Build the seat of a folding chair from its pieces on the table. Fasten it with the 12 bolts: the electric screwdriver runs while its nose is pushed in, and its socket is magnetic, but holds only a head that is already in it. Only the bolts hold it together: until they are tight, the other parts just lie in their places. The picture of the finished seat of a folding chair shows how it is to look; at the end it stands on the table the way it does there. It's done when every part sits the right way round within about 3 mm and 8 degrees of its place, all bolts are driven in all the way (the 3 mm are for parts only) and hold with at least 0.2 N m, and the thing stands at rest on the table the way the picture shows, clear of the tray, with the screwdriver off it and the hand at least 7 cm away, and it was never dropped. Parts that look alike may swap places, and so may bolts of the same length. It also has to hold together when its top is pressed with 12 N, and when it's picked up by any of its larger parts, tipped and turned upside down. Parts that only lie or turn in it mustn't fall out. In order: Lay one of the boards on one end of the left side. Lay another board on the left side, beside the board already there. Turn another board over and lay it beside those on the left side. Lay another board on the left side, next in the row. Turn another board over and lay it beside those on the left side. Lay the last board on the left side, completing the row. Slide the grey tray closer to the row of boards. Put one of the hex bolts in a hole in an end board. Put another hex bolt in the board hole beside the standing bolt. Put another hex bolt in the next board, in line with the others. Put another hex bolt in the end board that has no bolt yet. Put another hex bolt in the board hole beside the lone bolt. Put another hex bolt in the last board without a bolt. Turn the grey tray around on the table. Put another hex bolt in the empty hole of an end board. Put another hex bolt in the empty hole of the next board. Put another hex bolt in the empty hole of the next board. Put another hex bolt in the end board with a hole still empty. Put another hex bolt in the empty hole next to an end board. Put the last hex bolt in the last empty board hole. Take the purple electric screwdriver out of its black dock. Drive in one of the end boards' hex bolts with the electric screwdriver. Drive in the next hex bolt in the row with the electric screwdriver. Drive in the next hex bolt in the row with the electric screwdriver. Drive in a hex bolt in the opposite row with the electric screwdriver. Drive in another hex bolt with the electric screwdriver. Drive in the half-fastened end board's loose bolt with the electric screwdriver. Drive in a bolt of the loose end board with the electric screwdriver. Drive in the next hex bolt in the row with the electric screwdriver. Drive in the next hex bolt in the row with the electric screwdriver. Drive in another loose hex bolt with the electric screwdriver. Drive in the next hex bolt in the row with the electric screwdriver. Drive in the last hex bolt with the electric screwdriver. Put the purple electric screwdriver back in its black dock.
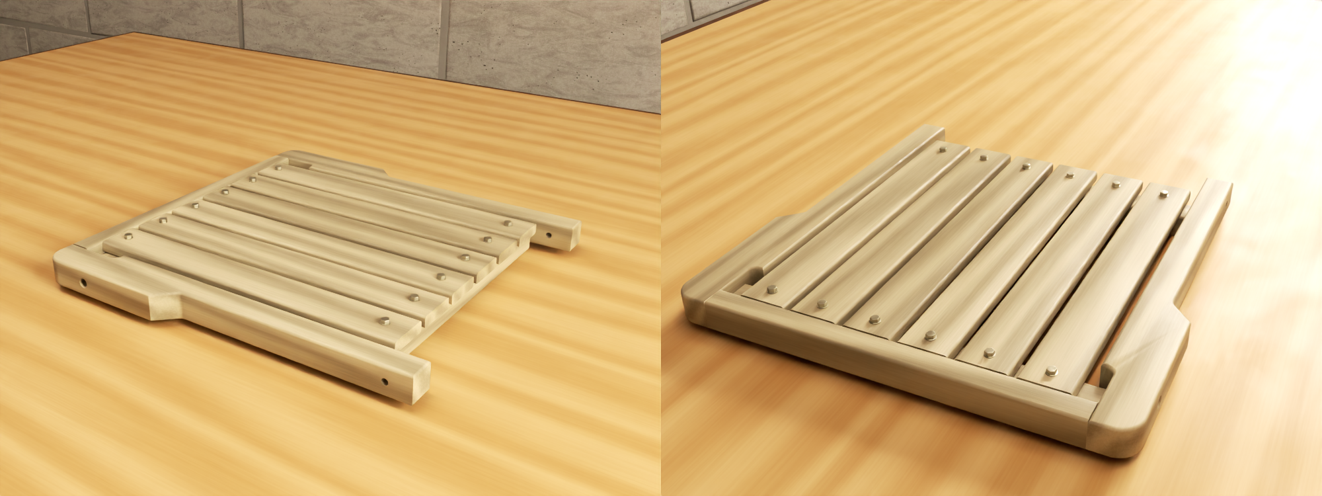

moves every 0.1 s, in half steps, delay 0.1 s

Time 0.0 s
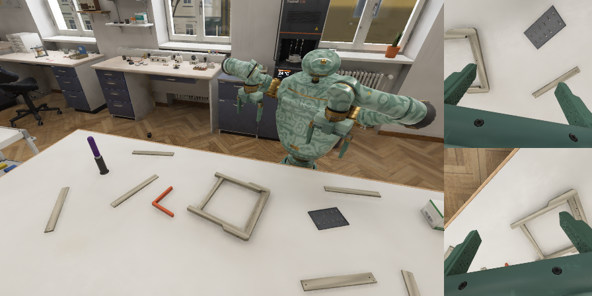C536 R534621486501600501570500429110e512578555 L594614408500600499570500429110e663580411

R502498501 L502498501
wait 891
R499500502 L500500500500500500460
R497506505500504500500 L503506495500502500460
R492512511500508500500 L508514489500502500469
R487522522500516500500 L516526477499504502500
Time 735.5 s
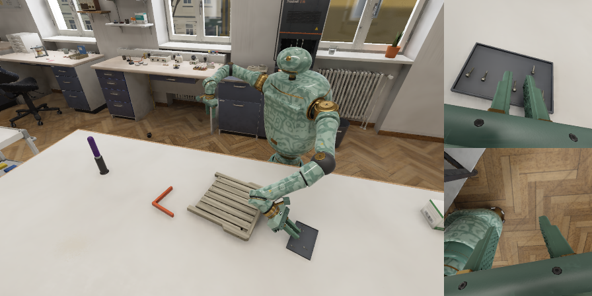C536 R482671586500600499439501579058e517609649 L579698375574553458451500413017e600634413

hold
hold
hold
hold
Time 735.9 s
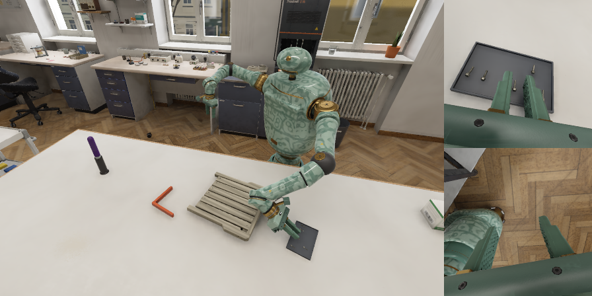C536 R482671586500600499439501579058e517609649 L579698376574553458451500413017e600634413

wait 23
L500500500500500500495
L500502500
L500504500500498500500
L502508501
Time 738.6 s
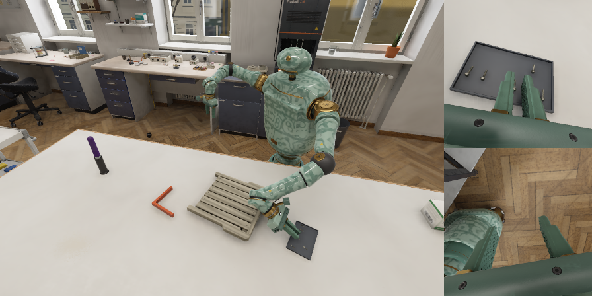C536 R482671586500600499439501579058e517609649 L579699375574553459451500413012e600634413

L502512501
L502514501
L500512500
L500508500
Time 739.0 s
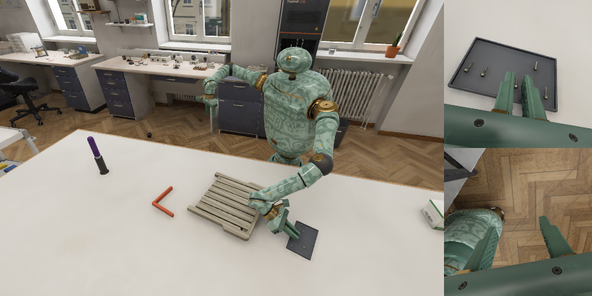C536 R482671586500600499439501579058e517609649 L579702375574553459452500412012e599636414

hold
L502502501
L502502501499498502488
hold
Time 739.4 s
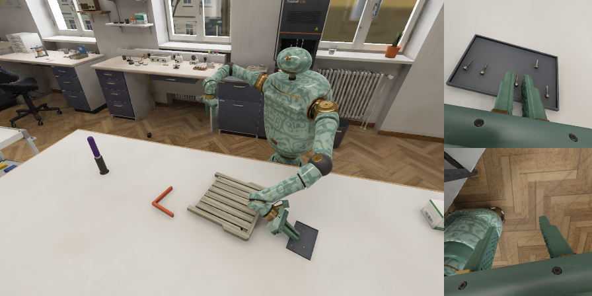C536 R482671586500600499439501579058e517609649 L579702376574553459452499412006e599637414

L500500500500500500500
hold
hold
L500496503
L500490503
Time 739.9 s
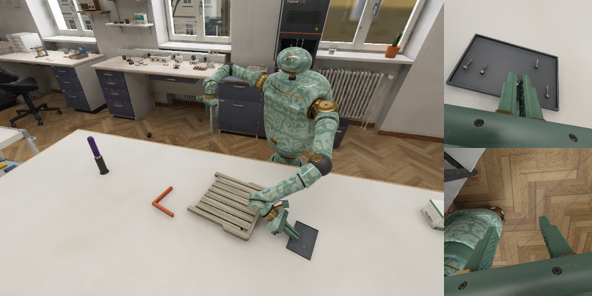C536 R482671586500600499439501579058e517609649 L579702376574553459452499412006e599637414

L500482500502500501500
L500474500502500504500
L495468511505500511500
L490468522510500517500
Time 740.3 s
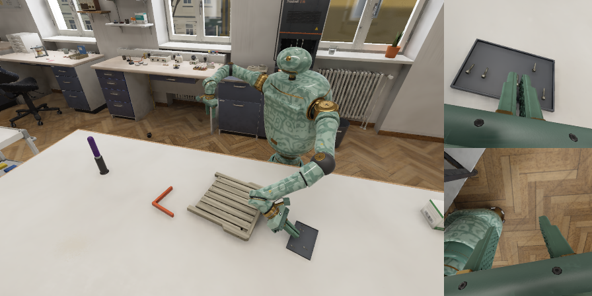C536 R482671586500600499439501579058e517609649 L578697377572557460452499412006e602632412

L478472536515498527500
L468478546521498536500
L461484556525500544500
L457488562528500551500
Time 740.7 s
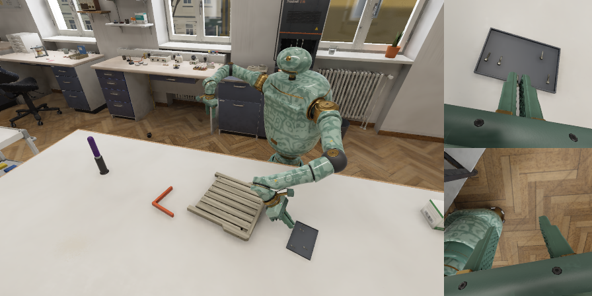C536 R482671586500600499439501579058e517609649 L572693386555578469452499412006e610626408

L454490566529498552500
L454490566531498553500
L454486566532500556500
L454482566532500556500
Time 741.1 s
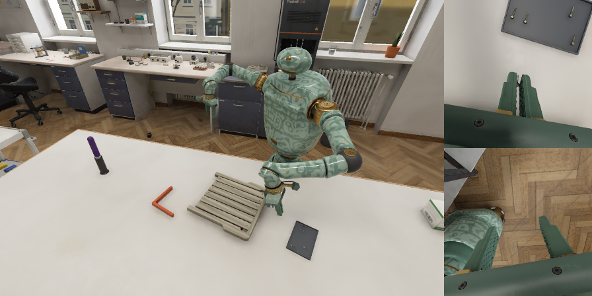C536 R482671586500600499439501579058e517609649 L561690402515599491452499412006e623625406

L454478566530500555500
L454478566530500555500
L458484561529500549500
L461494553524500543500
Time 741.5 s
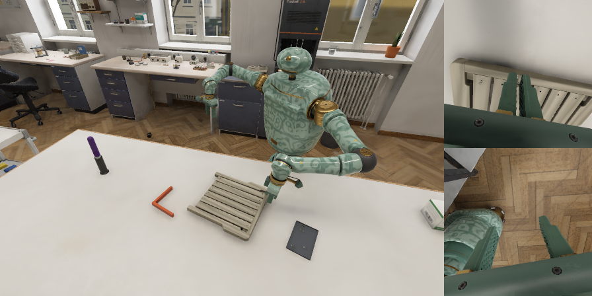C536 R482671586500600499439501579058e517609649 L553686413482598509453500412006e635625407

L467506540518500534500
L478518528514500525500
L486524517509500516500
L494528508
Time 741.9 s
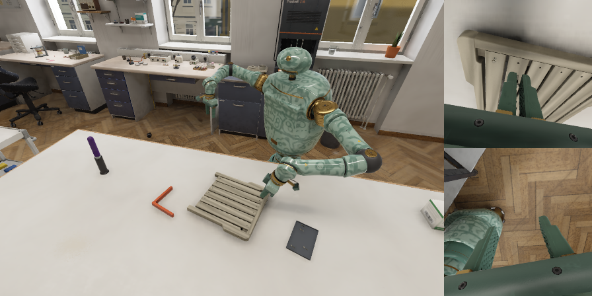C536 R482671586500600499439501579058e517609649 L548690420464591519453500412006e639627408

L498524503500500503500
L500516500
hold
hold
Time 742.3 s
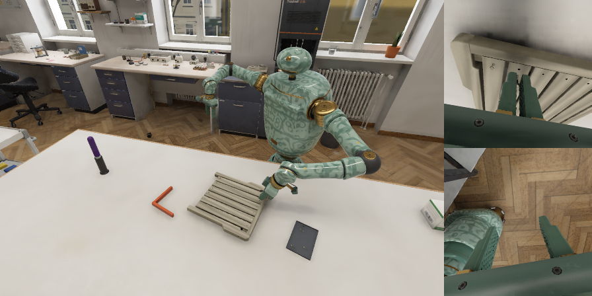C536 R482671586500600499439501579058e517609649 L547693420463591519453500412006e638628408

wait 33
L502500501
L500502500
L501506498
L501508498
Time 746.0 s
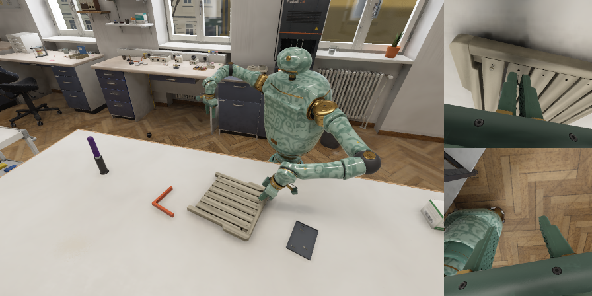C536 R482671586500600499439501579058e517609649 L547694420463591519453500412006e638628408

L500506500
L502506501
L502508501
L503510500
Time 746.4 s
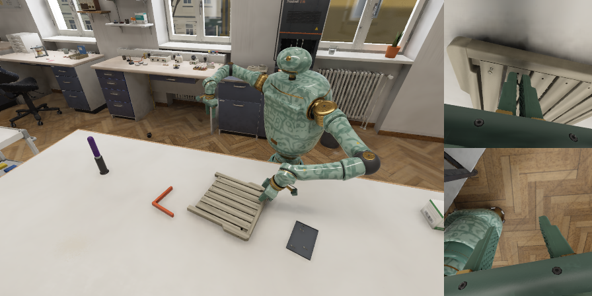C536 R482671586500600499439501579058e517609649 L547696420463591519453500412006e638629408

L502508501
hold
L500502500
hold
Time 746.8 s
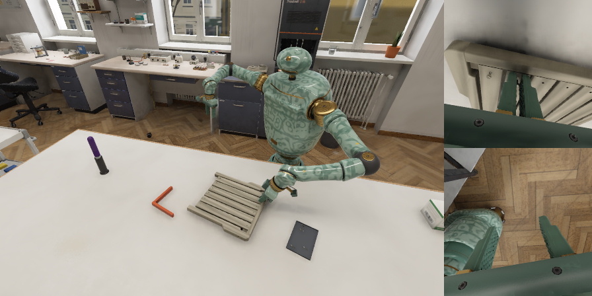C536 R482671586500600499439501579058e517609649 L547697420463591519453500412006e638629408

hold
hold
hold
hold
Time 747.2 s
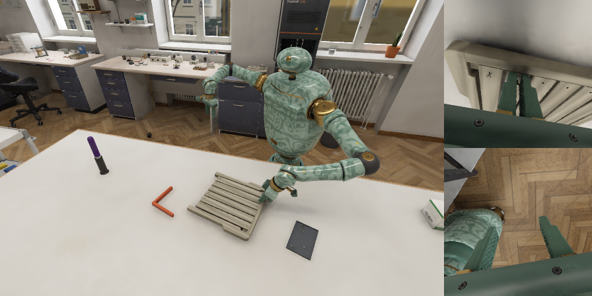C536 R482671586500600499439501579058e517609649 L547697420463591519453500412006e638629408

hold
hold
hold
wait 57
L500498500500500500515
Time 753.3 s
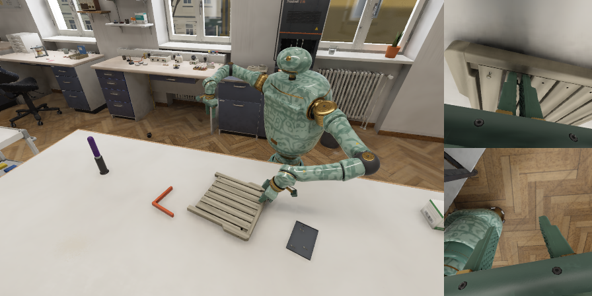C536 R482671586500600499439501579058e517609649 L547697420463591519453500412006e638629408

L500498500500500500509
hold
hold
hold
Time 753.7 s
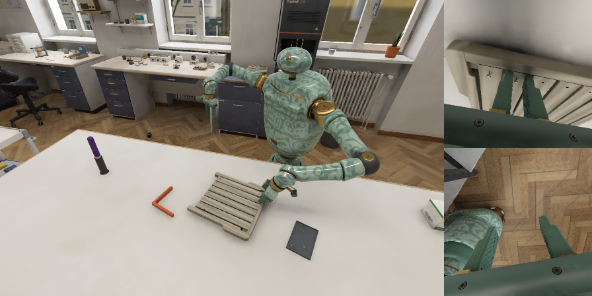C536 R482671586500600499439501579058e517609649 L547697420463591519453500412015e638629408

L502494501
L502486501
L503478500
L505472496498500496505
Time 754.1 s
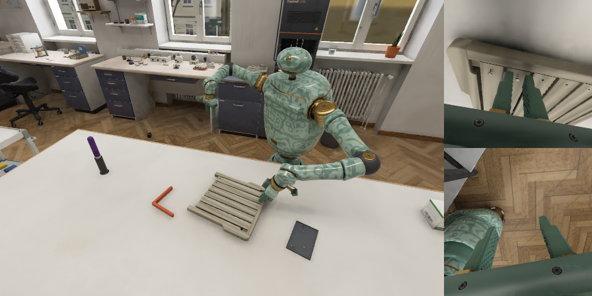C536 R482671586500600499439501579058e517609649 L548694420463591519453499412015e639628408

L510472485494502491500
L519474472490502483500
L531480458483502471497
L539486444476504464500
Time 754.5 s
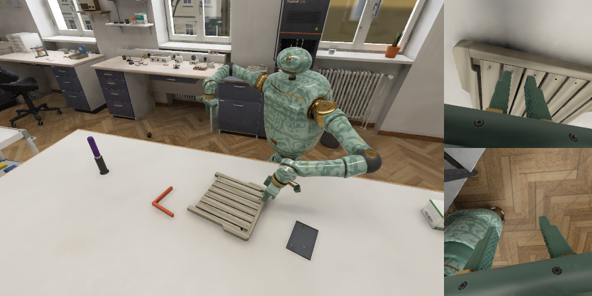C536 R482671586500600499439501579058e517609649 L552689414475596512452499413017e637626407

L545494432472504456500e465488495
L550500421468504451500
L553502417466504447500
L556502420466504447500
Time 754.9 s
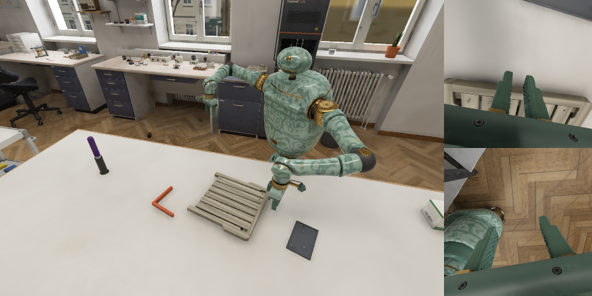C536 R482671586500600499439501579058e517609649 L563689396513598488448497415017e629625406

L556502420466506447500
L556502420466506447500
L552504419466504447500
L549504419465504449500
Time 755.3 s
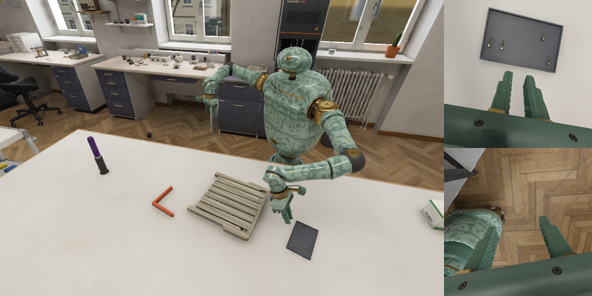C536 R482671586500600499439501579058e517609649 L573689381544584468444498417017e620626407

L546508427467506453500
L543514438473506459500
L534520451478504468500
L524526466483502476500
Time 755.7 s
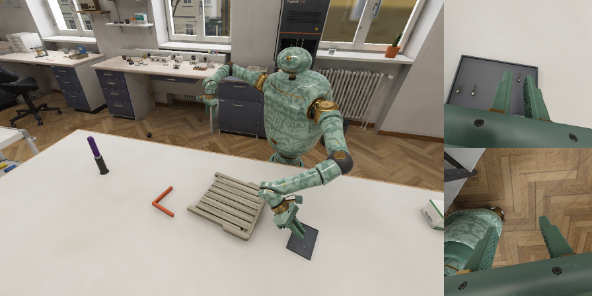C536 R482671586500600499439501579058e517609649 L582692368564560452441499419017e612631409

L514528480490502486500
L507528493496502492500
L504522498
L500514500
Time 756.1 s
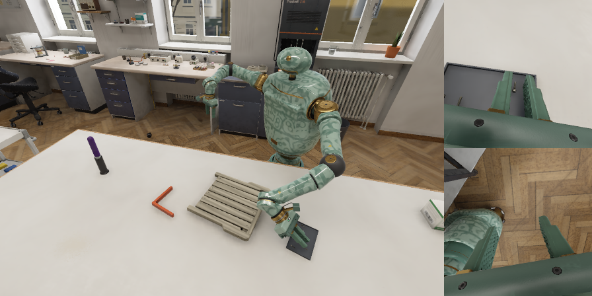C536 R482671586500600499439501579058e518609649 L584698365568553449441500420017e608635411

hold
hold
hold
hold
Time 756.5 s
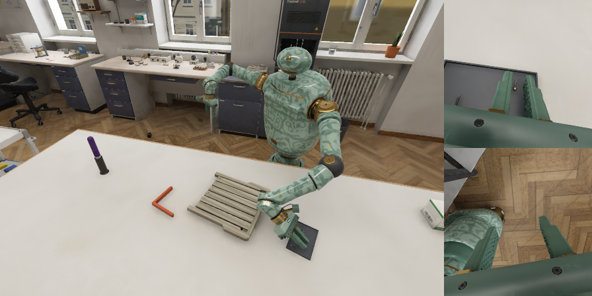C536 R482671586500600499439501579058e518609649 L584698365568553449440500420017e608636411

hold
hold
hold
hold
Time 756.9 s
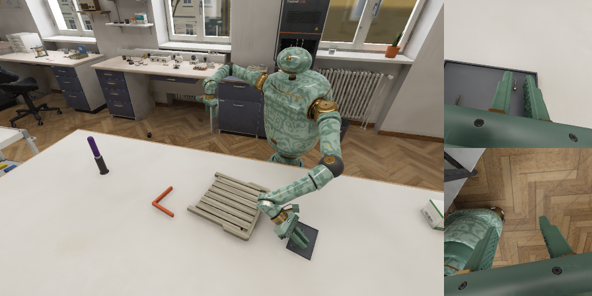C536 R482671586500600499439501579058e517609649 L584698365568553449440500420017e608636411

hold
hold
hold
hold
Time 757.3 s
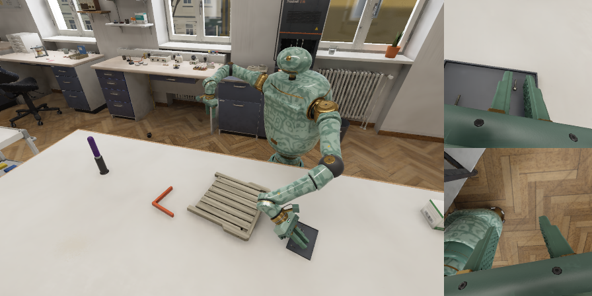C536 R482671586500600499439501579058e517609649 L584698365568553449440500420017e608636411

hold
hold
hold
hold
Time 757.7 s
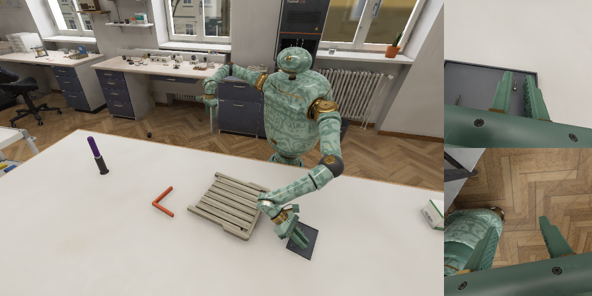C536 R482671586500600499439501579058e517609649 L584698365568553449440500420017e608636411

hold
hold
hold
hold
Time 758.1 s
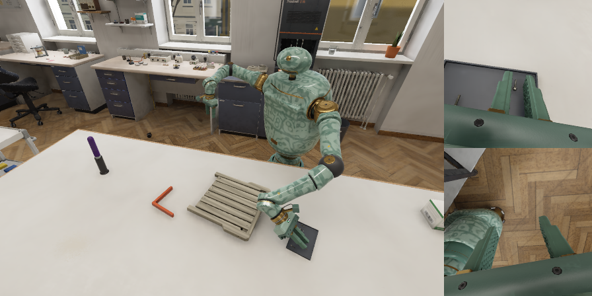C536 R482671586500600499439501579058e517609649 L584698365568553449440500420017e608636411

hold
hold
hold
hold
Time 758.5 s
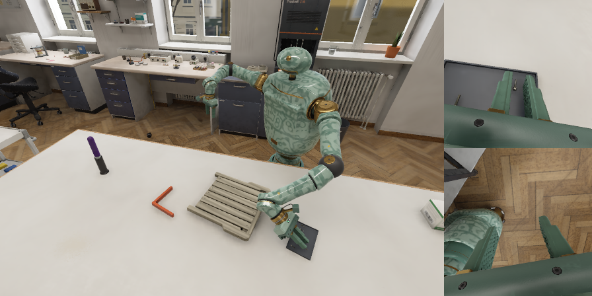C536 R482671586500600499439501579058e517609649 L584698365568553449440500420017e608636411

hold
hold
hold
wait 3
L502500501500500500495
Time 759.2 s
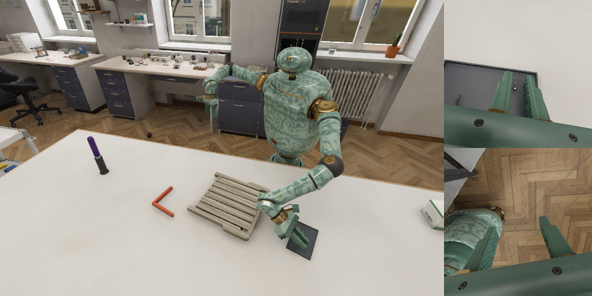C536 R482671586500600499439501579058e517609649 L584698365568553449440500420017e608636411

L502504501
L503508500
L500510500
L500512500
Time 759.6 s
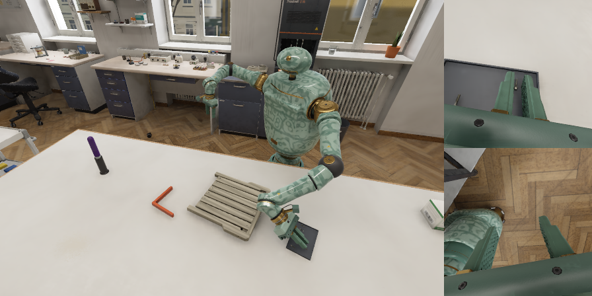C536 R482671586500600499439501579058e517609649 L584700365568553449440500420012e608637411

L502512501
L503508500
L501506498
hold
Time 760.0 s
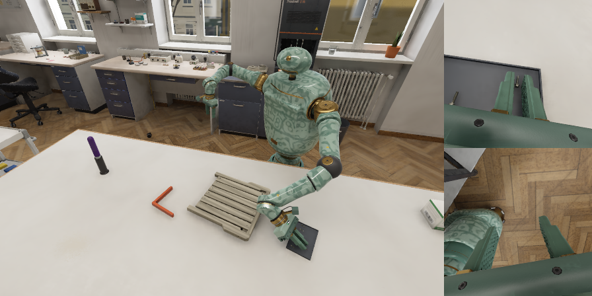C536 R482671586500600499439501579058e517609649 L584702365568553449440500420012e607638412

hold
L500500500499502502488
hold
L502500501500500500500
